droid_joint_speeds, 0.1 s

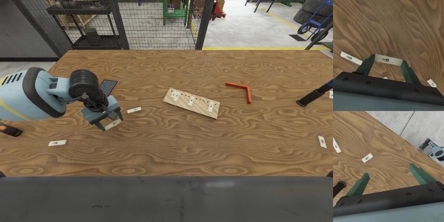R joints 109 104 -79 104 92 -89 -44, 327 -612 895, 0 -1 -100, -70 72 0, 110. L joints 111 53 -90 119 -98 88 -74, 439 237 823, -2 2 -100, -63 78 3, 72. Torso joints 360. Base. Head 0 55. Camera 203 0 1250, 57 0 -82, 0 -100 0

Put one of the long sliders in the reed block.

[0.00, 0.00, 0.00, 0.00, 0.00, 0.00, 0.01, 0.00, 0.00, -0.53, 0.11, -0.71, 0.07, 0.03, 0.48, 0.38, 0.003, 0.000, 0.000, 0.00, 0.00, 0.00]
